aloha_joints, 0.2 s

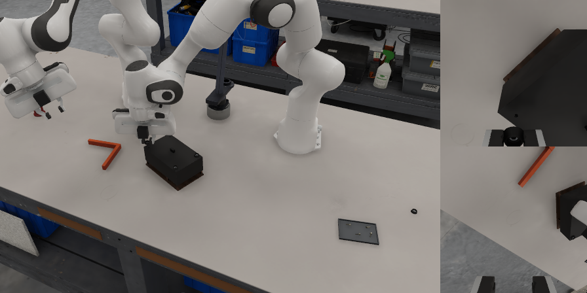R joints 4 1 -2 125 24 61 -61, 575 -290 1039, -9 35 -93, -75 60 29, 33. L joints 26 24 26 123 -18 36 87, 410 -85 878, 1 0 -100, -39 92 0, 17. Camera 1274 568 1697, -71 -31 -63, -41 91 1
[0.452, 0.424, 0.447, 2.155, -0.316, 0.623, 1.520, 0.21, 0.065, 0.026, -0.033, 2.178, 0.412, 1.066, -1.062, 0.41]

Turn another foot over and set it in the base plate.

[0.455, 0.433, 0.442, 2.155, -0.322, 0.615, 1.523, 0.00, 0.078, 0.066, -0.034, 2.157, 0.185, 0.966, -0.934, 0.41]
